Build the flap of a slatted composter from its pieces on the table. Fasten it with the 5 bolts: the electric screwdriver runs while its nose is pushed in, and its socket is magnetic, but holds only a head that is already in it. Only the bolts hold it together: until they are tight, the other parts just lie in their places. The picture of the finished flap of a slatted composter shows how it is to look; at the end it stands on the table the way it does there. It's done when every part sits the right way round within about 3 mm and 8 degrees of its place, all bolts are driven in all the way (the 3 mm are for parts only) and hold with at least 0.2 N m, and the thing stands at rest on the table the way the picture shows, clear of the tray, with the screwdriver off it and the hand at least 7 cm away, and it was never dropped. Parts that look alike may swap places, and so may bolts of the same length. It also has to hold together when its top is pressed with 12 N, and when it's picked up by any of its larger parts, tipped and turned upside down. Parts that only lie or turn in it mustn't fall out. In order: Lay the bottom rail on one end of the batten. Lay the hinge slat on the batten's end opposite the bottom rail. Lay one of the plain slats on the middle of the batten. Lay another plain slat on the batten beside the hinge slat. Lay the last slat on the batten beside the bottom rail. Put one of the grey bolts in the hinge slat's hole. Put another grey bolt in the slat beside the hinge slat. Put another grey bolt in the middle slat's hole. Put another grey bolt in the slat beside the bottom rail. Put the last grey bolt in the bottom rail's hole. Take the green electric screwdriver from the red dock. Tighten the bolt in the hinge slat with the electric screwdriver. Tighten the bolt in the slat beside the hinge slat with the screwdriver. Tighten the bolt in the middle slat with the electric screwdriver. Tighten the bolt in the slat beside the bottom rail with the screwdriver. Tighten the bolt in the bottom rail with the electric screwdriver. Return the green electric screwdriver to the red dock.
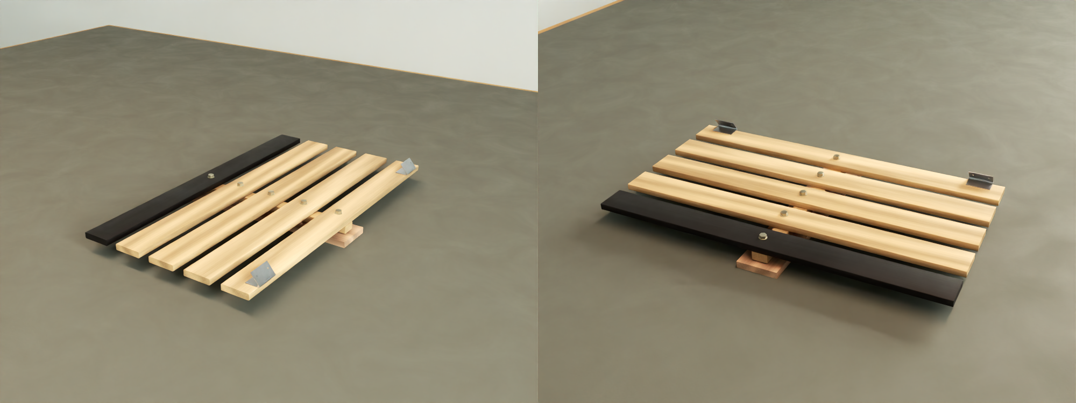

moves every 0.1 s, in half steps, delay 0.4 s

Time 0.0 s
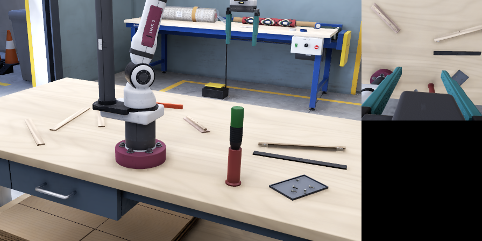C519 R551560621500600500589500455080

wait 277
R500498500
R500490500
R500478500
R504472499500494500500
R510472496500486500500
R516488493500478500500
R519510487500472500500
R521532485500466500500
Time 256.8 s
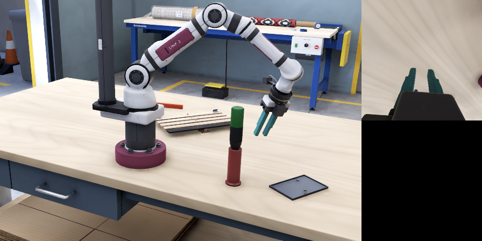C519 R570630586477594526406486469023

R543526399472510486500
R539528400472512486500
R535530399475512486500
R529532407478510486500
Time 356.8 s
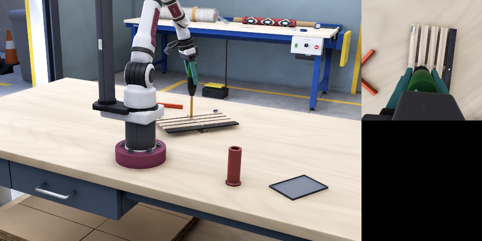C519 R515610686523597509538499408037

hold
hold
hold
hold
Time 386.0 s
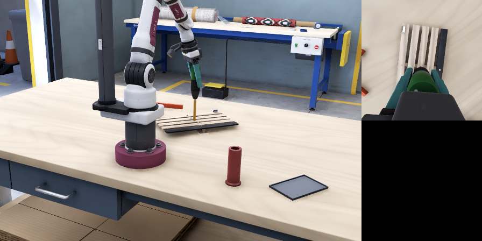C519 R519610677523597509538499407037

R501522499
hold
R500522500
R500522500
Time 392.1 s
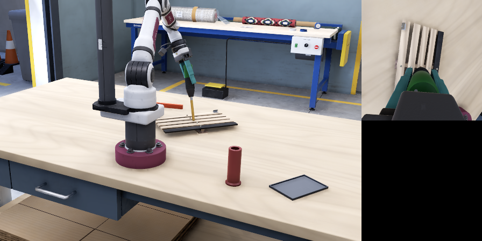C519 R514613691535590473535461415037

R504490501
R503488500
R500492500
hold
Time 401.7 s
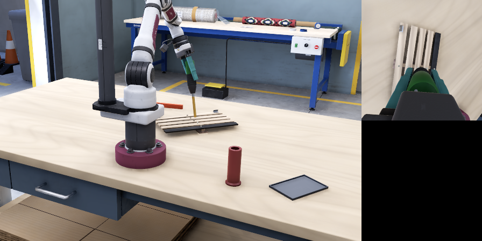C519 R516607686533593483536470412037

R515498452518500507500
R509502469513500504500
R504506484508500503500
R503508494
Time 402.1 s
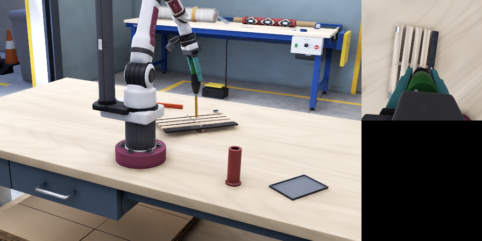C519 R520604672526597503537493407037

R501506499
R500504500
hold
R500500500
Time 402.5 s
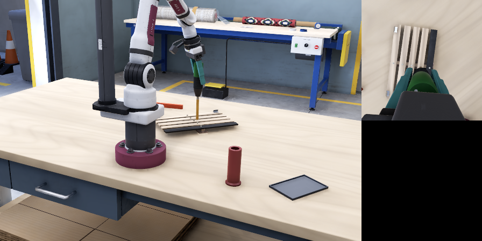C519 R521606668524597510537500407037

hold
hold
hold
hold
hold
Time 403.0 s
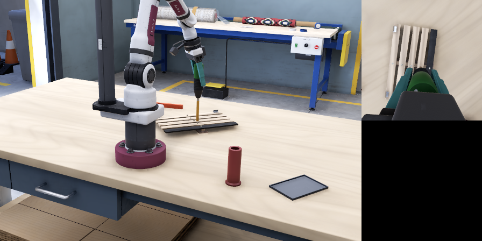C519 R522606668524597510537500407037

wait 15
R500498497
R500498494
R502500490
R503502489
R504504490
R503504494
R501504499
R499502501
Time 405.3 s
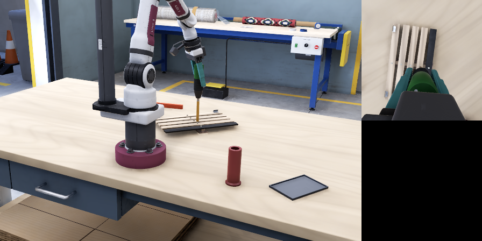C519 R522607666524597510537500407037

R500500503
R499500504
R499498504
hold
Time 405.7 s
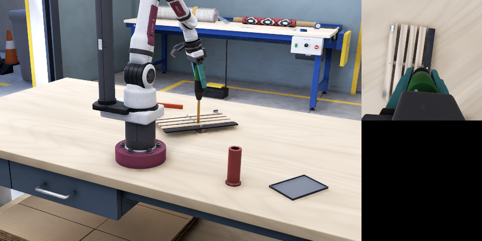C519 R522608666524597510537500407037

R500498503
hold
hold
R500496500
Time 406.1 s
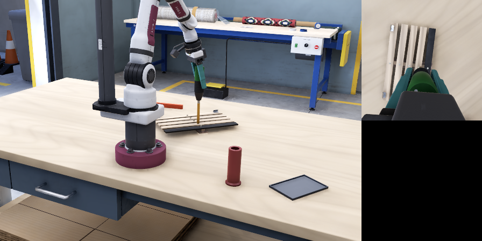C519 R522608666524597510537500407037

R499494499
R500490500
R499488504
R497490508
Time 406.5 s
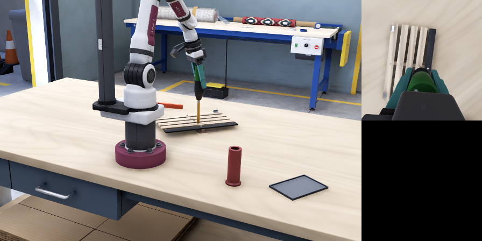C519 R522608667524597509537500407037

R496494510
R497498508
hold
hold
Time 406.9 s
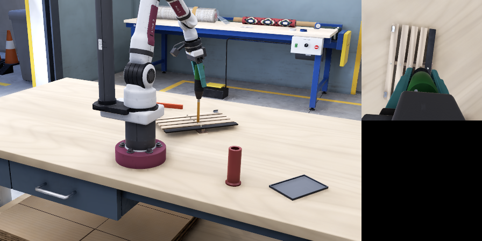C519 R522607667524597510537500407037

hold
hold
hold
hold
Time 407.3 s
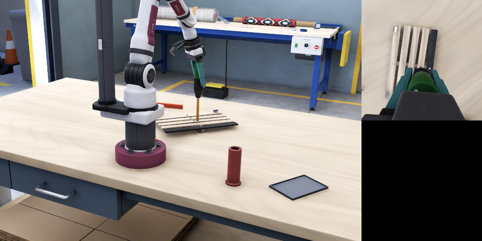C519 R522607668524597510537500407037

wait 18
R499500499
R500502497
hold
R500502500
hold
R500502500
R500504500
R500506500
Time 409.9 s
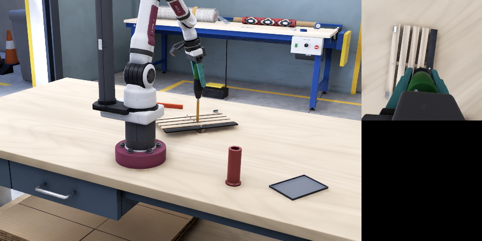C519 R522607668524597510537500407037

R500506500
R500506500
R500508500
hold
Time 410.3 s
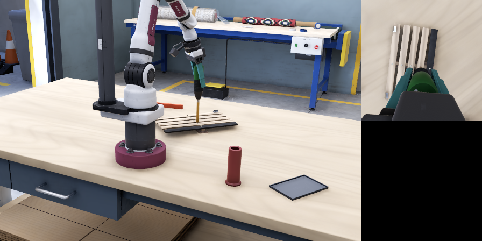C519 R522608668524597510537500407037

hold
R501504501
hold
R500504500
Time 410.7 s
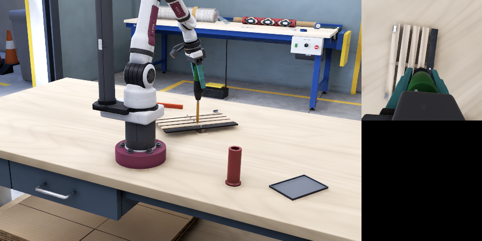C519 R522609668524597510537500407037

hold
hold
hold
hold
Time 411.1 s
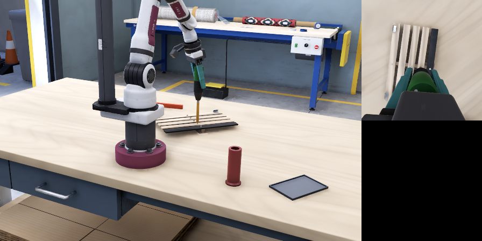C519 R522609668524597509537500407037

hold
hold
hold
hold
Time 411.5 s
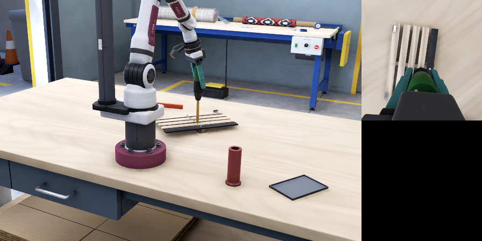C519 R522609668524597510537500407037

hold
hold
hold
hold
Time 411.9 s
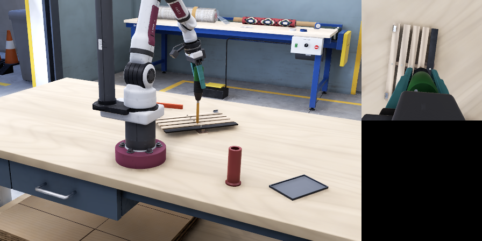C519 R522609668524597510537500407037

hold
hold
hold
hold
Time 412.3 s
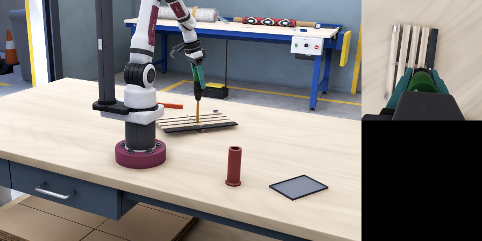C519 R522609668524597510537500407037

hold
hold
hold
hold
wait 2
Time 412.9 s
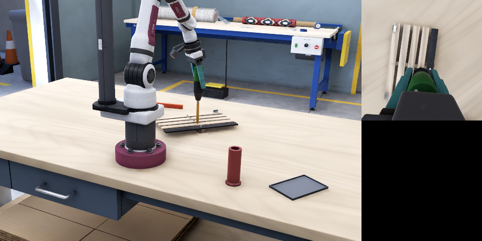C519 R522609668524597510537500407037

hold
hold
hold
hold
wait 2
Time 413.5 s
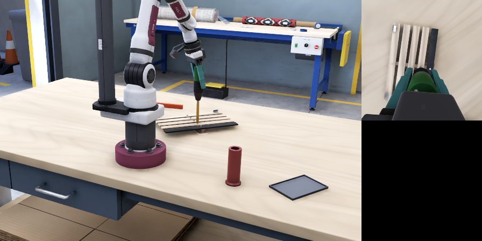C519 R522609668524597510537500407037

hold
hold
hold
hold
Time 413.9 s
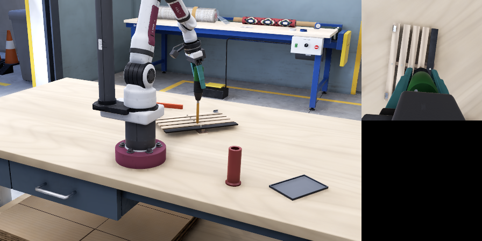C519 R522609668524597510537500407037

hold
hold
hold
hold
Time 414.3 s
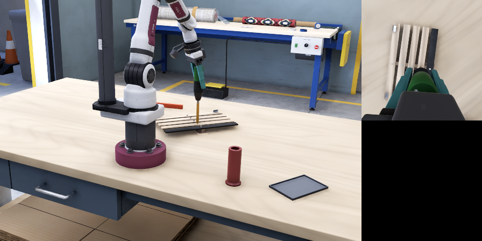C519 R522609668524597510537500407037

hold
hold
hold
hold
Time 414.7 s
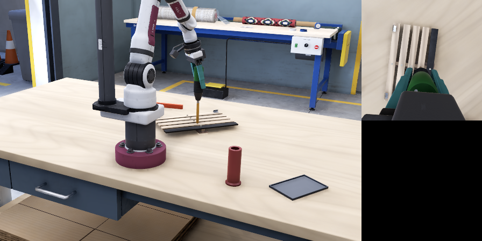C519 R522609668524597510537500407037

hold
R501510501
R501520501
R501520501
R501520501
hold
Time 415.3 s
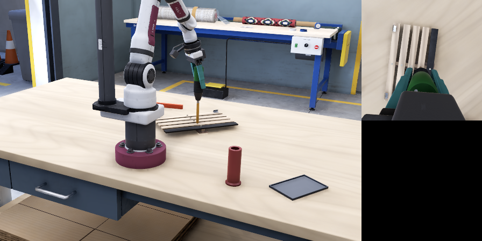C519 R522609668524597510537500407037

hold
R501522499
hold
hold
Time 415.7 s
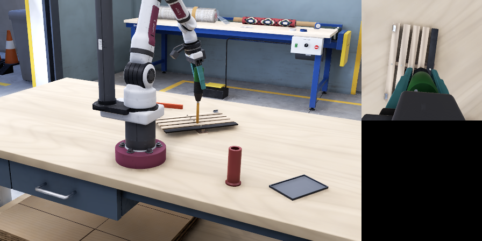C519 R522610669524597509538499407037

R500522497
hold
hold
R500522500
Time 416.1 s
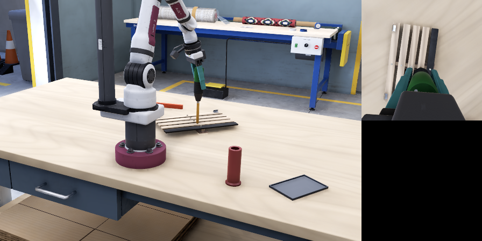C519 R522610669524597509538499407037

hold
R501522499
hold
R501522499
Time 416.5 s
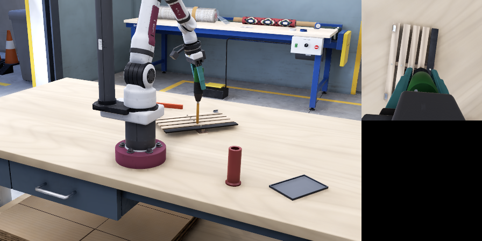C519 R522610669524597509538500407037

hold
hold
R501522499
hold
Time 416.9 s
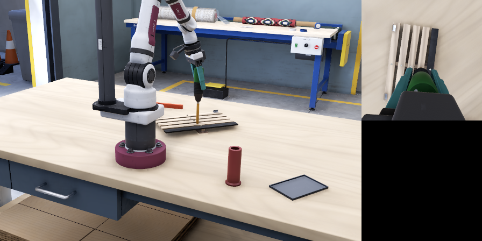C519 R522610669524597509538500407037

hold
hold
hold
hold
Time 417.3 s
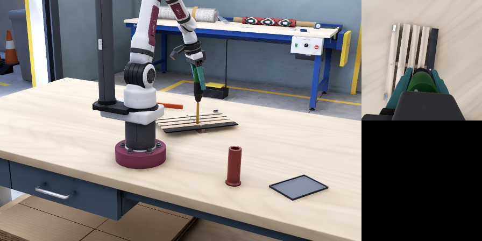C519 R522611669524597509538500407037

hold
hold
hold
hold
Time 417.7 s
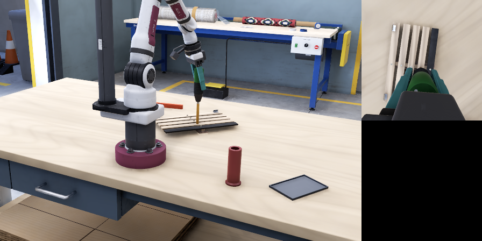C519 R522611669524597509538500407037

hold
hold
hold
hold
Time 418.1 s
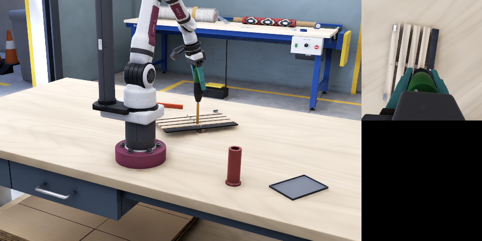C519 R522611669524597510538500408037

hold
hold
hold
hold
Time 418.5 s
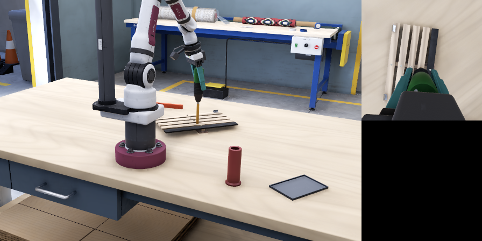C519 R522611669524597510538500407037

hold
hold
hold
hold
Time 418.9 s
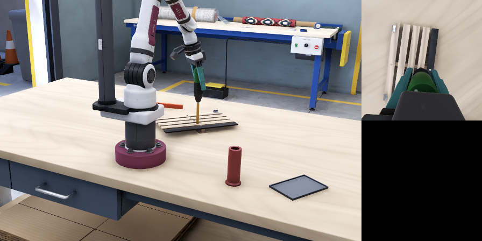C519 R522611669524597510538500407037

hold
hold
hold
hold
